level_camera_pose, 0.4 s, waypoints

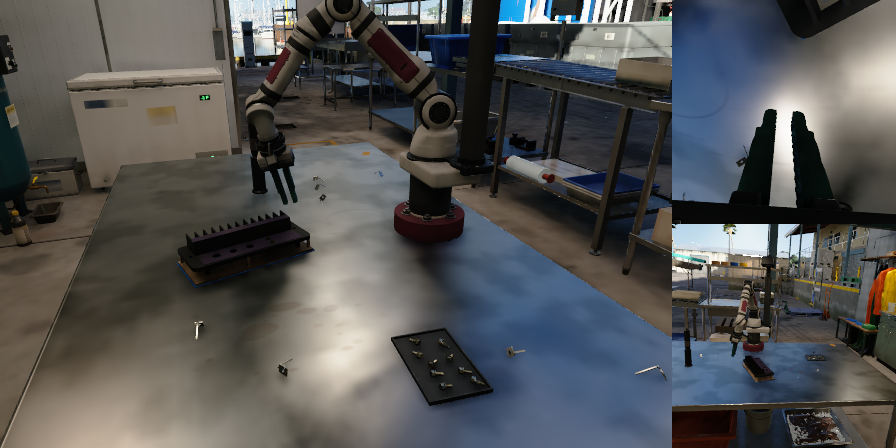R -126 411 1117, 19 95 24, -98 19 2, 14. Camera 480, -1 40 92, 100 2 0
R468603529519595524402519502014

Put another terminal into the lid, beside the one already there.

R474604541538587531413523543014
